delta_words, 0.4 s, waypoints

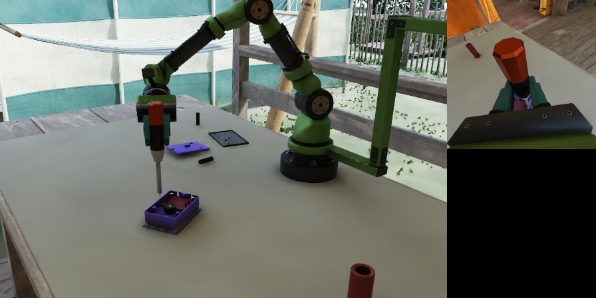R -152 355 1008, 10 50 -86, -99 0 -12, 33. Camera 548, 0 35 94, 100 -1 0

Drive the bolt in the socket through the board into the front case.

R right 4 down 7 near 2 tipaway 0 close 10
